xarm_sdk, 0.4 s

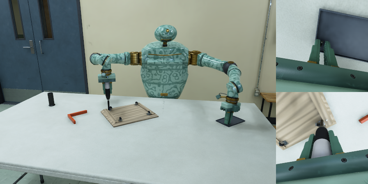R 502 -387 153, -1 0 -100, 27 -96 0, 31. L 648 356 19, 7 -10 -99, -51 85 -12, 11. Base. Camera 1825 -62 578, -95 -9 -30, -9 100 -2
right.set_servo_cartesian([502.3, -386.6, 153.5, -180.0, 0.3, 15.4])
right.set_gripper_position(239)
left.set_servo_cartesian([648.4, 356.3, 19.3, -173.0, 0.7, -149.2])
left.set_gripper_position(82)
base.move(0.0, 0.0, 0.0)

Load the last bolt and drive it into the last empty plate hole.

right.set_servo_cartesian([502.1, -387.0, 148.9, -179.7, 0.5, 15.3])
right.set_gripper_position(6)
left.set_servo_cartesian([648.7, 356.0, 15.4, -173.0, 0.7, -149.2])
